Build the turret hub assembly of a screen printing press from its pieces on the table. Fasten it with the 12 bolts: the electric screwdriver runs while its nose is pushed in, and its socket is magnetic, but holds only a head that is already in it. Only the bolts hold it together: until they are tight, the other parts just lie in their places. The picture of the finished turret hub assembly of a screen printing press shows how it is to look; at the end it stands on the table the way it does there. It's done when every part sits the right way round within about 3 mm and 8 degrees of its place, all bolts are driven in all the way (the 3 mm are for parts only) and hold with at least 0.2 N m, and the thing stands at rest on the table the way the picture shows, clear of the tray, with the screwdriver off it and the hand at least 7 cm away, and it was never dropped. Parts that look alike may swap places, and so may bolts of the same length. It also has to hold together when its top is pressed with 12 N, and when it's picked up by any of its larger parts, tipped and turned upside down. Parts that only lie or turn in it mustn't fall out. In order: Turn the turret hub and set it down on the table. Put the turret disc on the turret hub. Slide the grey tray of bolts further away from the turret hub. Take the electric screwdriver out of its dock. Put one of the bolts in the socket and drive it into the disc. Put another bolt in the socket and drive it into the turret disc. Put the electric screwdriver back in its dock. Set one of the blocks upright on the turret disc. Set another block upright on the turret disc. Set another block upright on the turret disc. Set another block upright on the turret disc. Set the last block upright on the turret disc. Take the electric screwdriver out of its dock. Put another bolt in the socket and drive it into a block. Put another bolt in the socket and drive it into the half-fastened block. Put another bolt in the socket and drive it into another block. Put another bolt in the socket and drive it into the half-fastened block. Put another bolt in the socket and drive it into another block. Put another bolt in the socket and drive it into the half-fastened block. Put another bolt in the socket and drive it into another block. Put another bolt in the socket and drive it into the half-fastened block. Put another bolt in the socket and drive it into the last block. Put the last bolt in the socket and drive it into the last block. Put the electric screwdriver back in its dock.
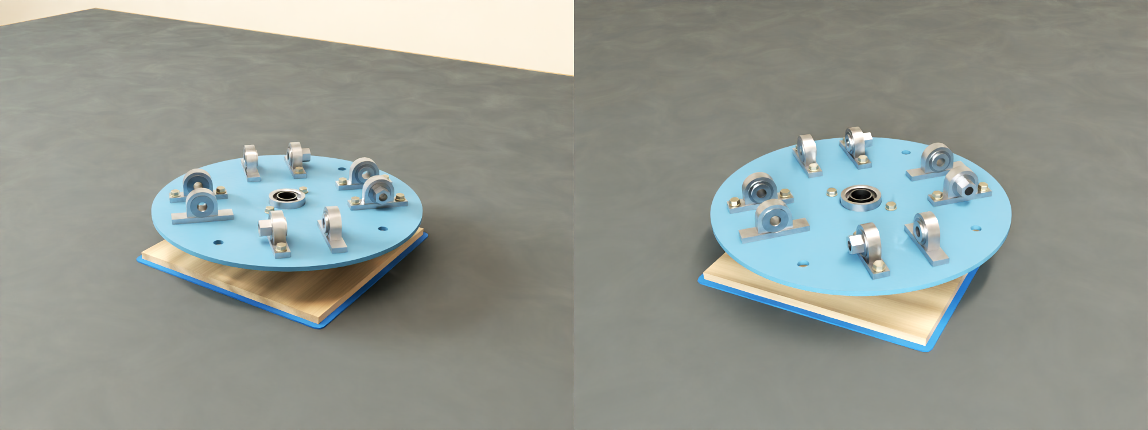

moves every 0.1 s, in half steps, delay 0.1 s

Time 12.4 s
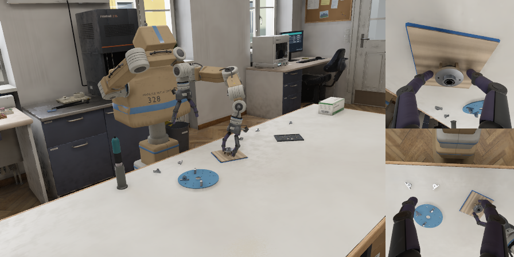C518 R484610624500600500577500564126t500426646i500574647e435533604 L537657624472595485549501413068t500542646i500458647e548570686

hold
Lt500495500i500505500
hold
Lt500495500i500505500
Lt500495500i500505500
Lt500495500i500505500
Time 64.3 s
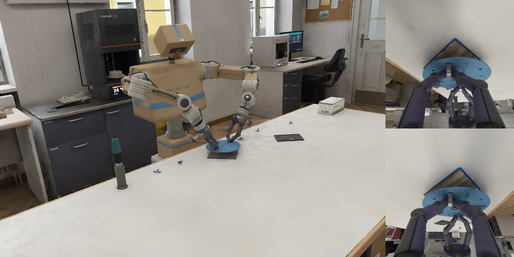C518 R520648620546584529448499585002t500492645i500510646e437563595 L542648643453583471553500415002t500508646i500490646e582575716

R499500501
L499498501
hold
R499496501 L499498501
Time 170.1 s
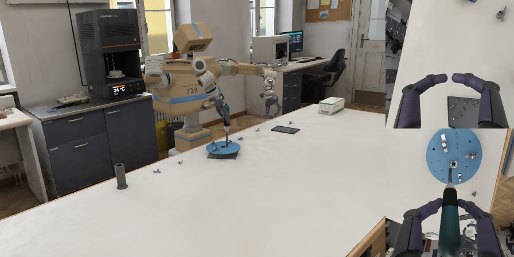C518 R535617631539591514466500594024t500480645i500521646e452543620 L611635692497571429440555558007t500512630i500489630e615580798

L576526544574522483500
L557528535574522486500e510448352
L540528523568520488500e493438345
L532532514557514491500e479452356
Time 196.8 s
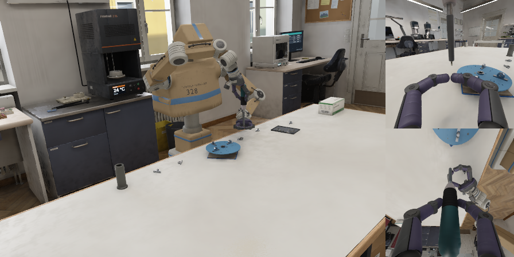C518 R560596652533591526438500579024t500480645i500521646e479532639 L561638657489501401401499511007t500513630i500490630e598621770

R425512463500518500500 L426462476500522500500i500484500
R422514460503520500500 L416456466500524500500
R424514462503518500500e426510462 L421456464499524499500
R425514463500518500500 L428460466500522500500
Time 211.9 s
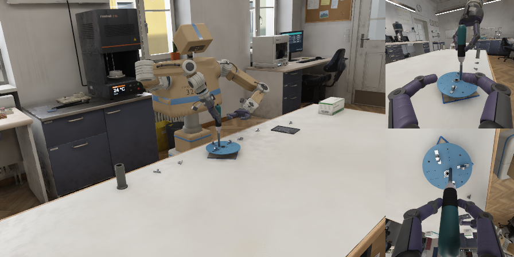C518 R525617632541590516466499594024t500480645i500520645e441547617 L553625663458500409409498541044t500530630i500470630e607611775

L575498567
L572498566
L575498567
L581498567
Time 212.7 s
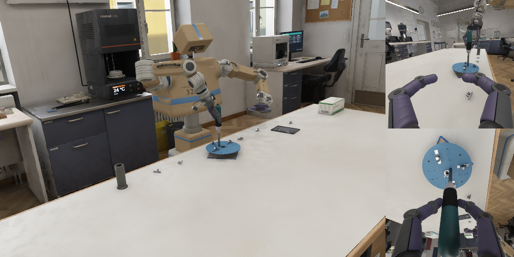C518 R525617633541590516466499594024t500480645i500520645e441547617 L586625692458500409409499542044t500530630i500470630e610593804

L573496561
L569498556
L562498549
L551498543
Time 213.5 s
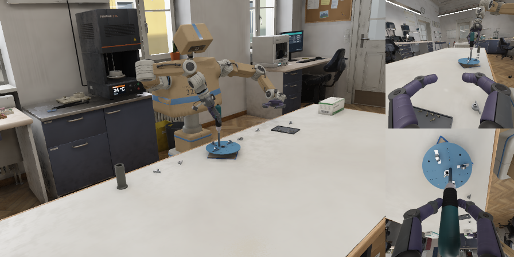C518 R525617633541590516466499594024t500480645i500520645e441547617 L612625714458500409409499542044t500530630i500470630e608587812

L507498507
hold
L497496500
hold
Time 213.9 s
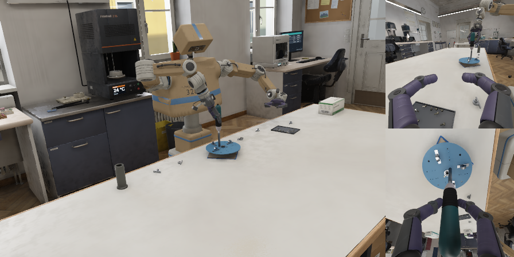C518 R525617633541590516466499594024t500480645i500521646e441547617 L615625716458500409409499542044t500530630i500470630e608587812

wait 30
R497492500
R497484500
R497476500
R497468500
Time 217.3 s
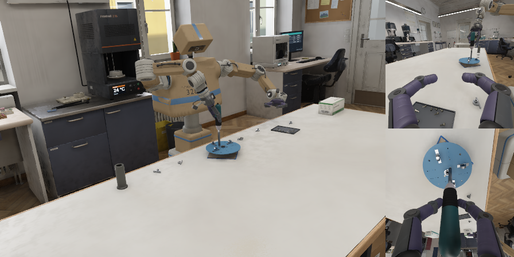C518 R525615632541590516466499594024t500480645i500521646e441546617 L615625715458500409409499542044t500530630i500470630e608587812

R497458503
R497448503
R497442503
R494444500
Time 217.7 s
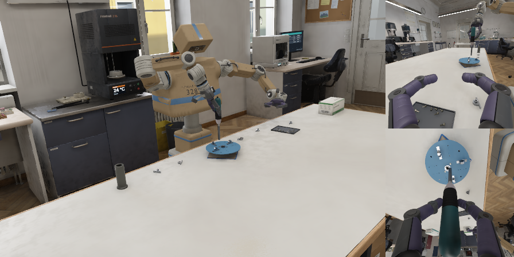C518 R525606633541590516466499594024t500480645i500521646e441542619 L615625716458500409409499542044t500530630i500470630e608587812

R496450498
R499460499
R500470500e504480510
R497478500
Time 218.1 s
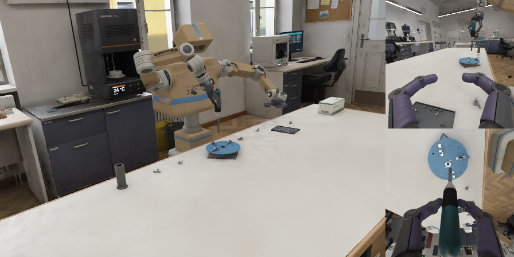C518 R525597632541590516466499594024t500480645i500521646e441538621 L615625715458500409409499542044t500530630i500470630e608587812

R496486501
hold
hold
hold
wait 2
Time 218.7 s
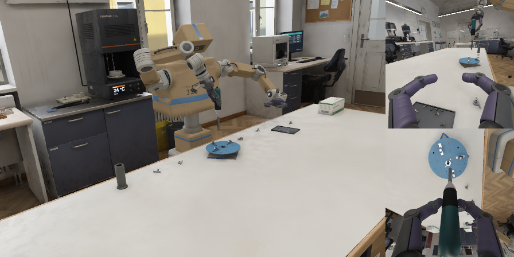C518 R525595633541590516466499594024t500480645i500521646e441536622 L615625715458500409409499542044t500530630i500470630e608587812

B500497500
B500490500
B500481500
B500470500
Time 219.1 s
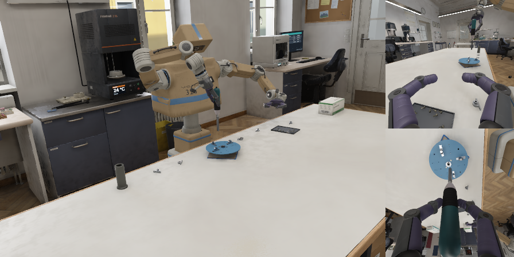C518 R523595631541590515466499594024t500480645i500521646e439536621 L613625714458500409409499542044t500530630i500470630e606587811

B500461500
B500453500
B500445500
B499439500
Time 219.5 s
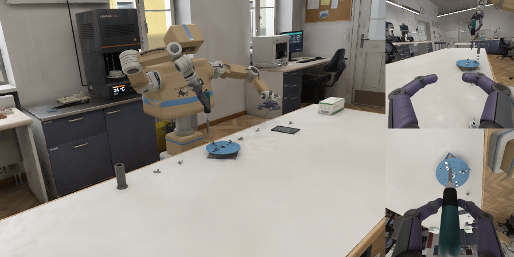C518 R509595619541590516466499594024t500480645i500521646e426536611 L599625702458500409409499542044t500530630i500470630e594587801

B499435500
B500434500
B500431500
B500431500
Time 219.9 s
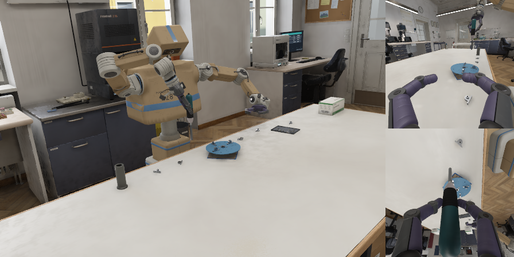C518 R488595601541590516466499594024t500480645i500521646e406536593 L577625684458500409409499542044t500530630i500470630e573587783

B500434500
B500436500
B499443500
B499448500
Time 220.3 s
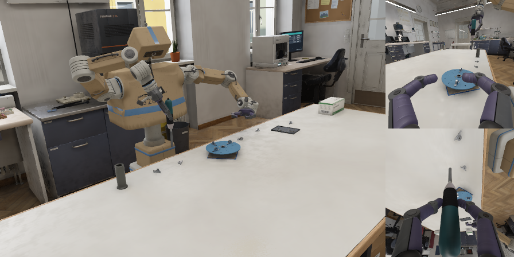C518 R466595583541590516466499594024t500480645i500521646e384536575 L556625666458500409409499542044t500530630i500470630e551587765

B500455500
B500465500
B500475500
B500484500
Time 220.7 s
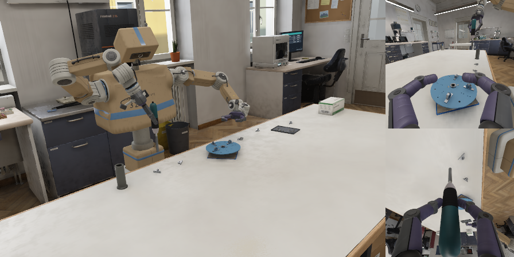C518 R452595571541590516466499594024t500480645i500521646e369536562 L542625654458500409409499542044t500530630i500470630e536587752

hold
hold
hold
hold
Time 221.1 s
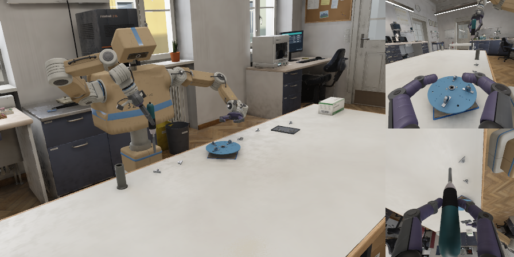C518 R451595570541590516466499594024t500480645i500521646e366536560 L540625653458500409409499542044t500530630i500470630e533587750

L497496500
hold
hold
hold
hold
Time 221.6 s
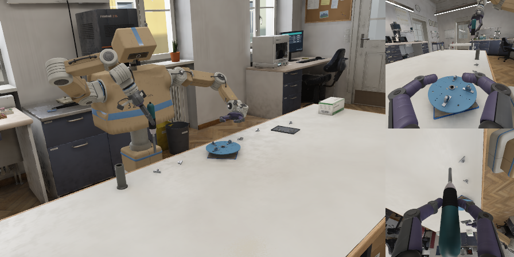C518 R451595570541590516466499594024t500480645i500521646e366536560 L540625653458500409409499542044t500530630i500470630e533587750

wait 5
R494496497
R492496491
R482496481500498500500
R474498469
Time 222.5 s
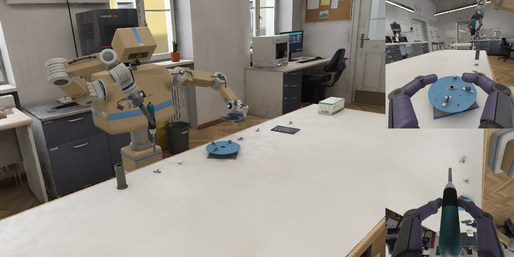C518 R450595569541590516466499594024t500480645i500521646e365536560 L540625653458500409409499542044t500530630i500470630e533587750

R462498459500498500500
R448496450500496500500
R435496448500494500500
R428498455500494500500
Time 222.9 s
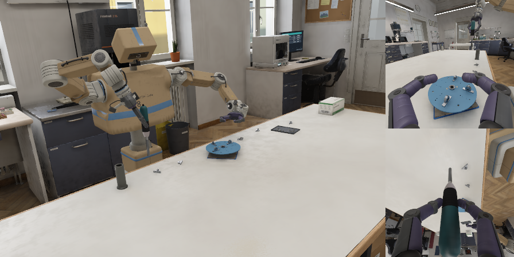C518 R443595560541590517464499593024t500480645i500521646e359537559 L540625653458500409409499542044t500530630i500470630e533587750

R426498467500494500500e450498508
R427496477
R434496488499496501500e457498512
R441498498
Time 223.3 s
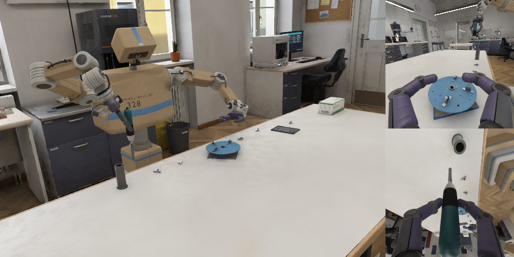C518 R428595553540590518461499592024t500480645i500521646e347538560 L540625653458500409409499542044t500530630i500470630e533587750

R450496502500496500500e467496514
R459496505
R469496507501498501500
R479496506
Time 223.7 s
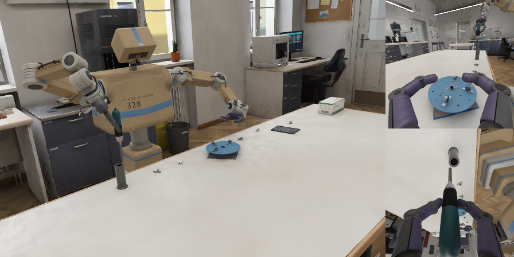C518 R417595552540590519458499591024t500480645i500521646e339539563 L540625653458500409409499542044t500530630i500470630e533587750

R487496504
R493496504
hold
hold
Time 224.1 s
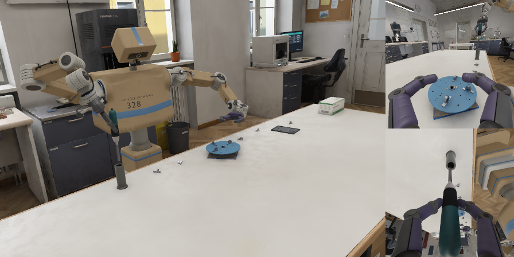C518 R414596553539590520458498591024t500480645i500521646e337540563 L540625653458500409409499542044t500530630i500470630e533587750

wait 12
R497498500
R494514500500498500500
R494532500
R494550500
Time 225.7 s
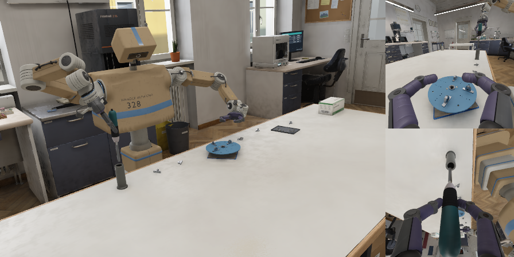C518 R414597553539590520457498590024t500480645i500521646e337540563 L540625653458500409409499542044t500530630i500470630e533587750

R496562501
R497568503
R498564504e496526493
R497552503
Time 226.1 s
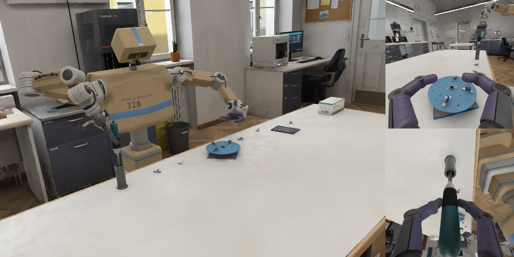C518 R414611553539590521457498590024t500480645i500521646e335547561 L540625653458500409409499542044t500530630i500470630e533587750

R497540503
R497526503
R497514503
R499504501
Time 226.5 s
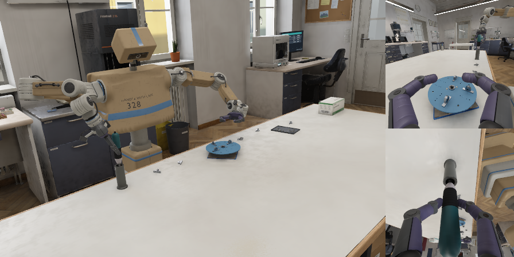C518 R414621553539590521457498590024t500480645i500521646e334551560 L540625653458500409409499542044t500530630i500470630e533587750

hold
R497496500
hold
hold
hold
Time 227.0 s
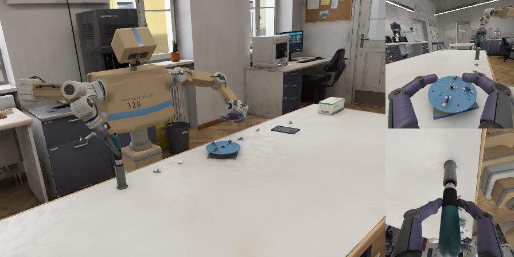C518 R413622553539590520457498590024t500480645i500521646e334552560 L540625653458500409409499542044t500530630i500470630e533587750

R499498501
R499500501
R497504503
R496506501
R496504501
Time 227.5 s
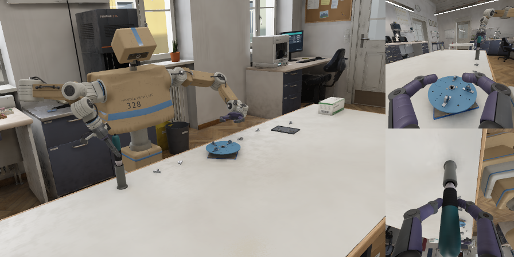C518 R413623553539590520457498590024t500480645i500521646e334552560 L540625653458500409409499542044t500530630i500470630e533587750

R497504500
R497506500
R497506500
R499502501
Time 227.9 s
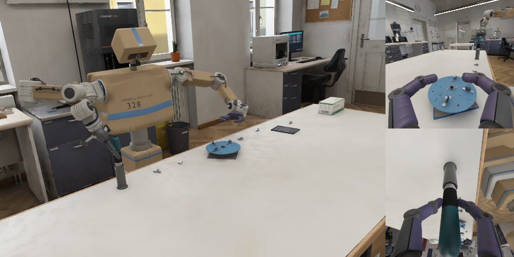C518 R413625553539590521457498590024t500480645i500521646e334553559 L540625653458500409409499542044t500530630i500470630e533587750

R499500501
hold
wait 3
R499500501t500515494i500478491
Rt500499500i500499500
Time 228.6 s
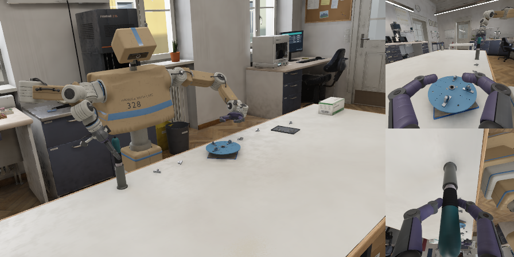C518 R413625553539590520457498590024t500480645i500521646e334553559 L540625653458500409409499542044t500530630i500470630e533587750

Rt500498500i500502500
Rt500496500i500503500
Rt500490500i500510500
Rt500485500i500515500
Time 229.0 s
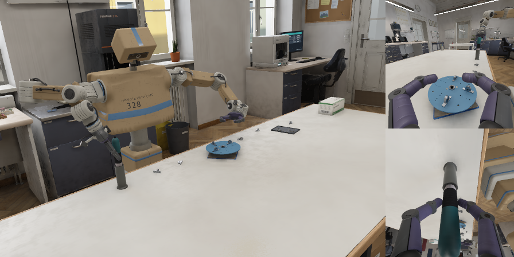C518 R413626553539590520457498590031t500476645i500524646e334553559 L540625653458500409409499542044t500530630i500470630e533587750

Rt500489500i500511500
hold
Rt500499501
hold
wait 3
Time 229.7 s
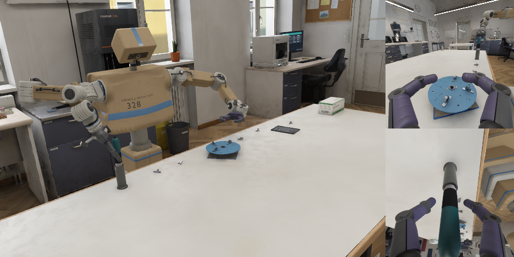C518 R413626553539590520457498590056t500464646i500536646e334553559 L540625653458500409409499542044t500530630i500470630e533587750

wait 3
R496498501
R485498495
R467496487
R454492480
R449486477
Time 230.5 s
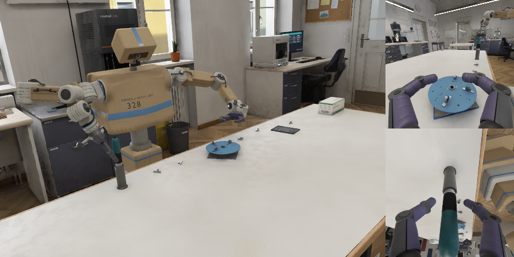C518 R409625551539590520457498590056t500464646i500536646e332554560 L540625653458500409409499542044t500530630i500470630e533587750

R449482477
R453478478
R460480483
R468482486
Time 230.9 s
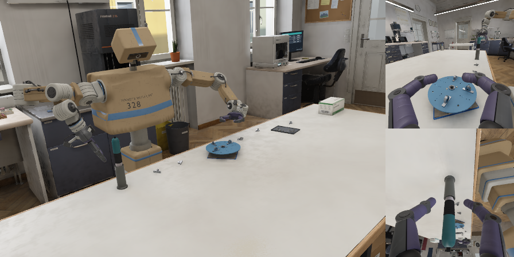C518 R399622546539590520457498590056t500464646i500536646e326556563 L540625653458500409409499542044t500530630i500470630e533587750

R476486489
R483490494
R490494498
hold
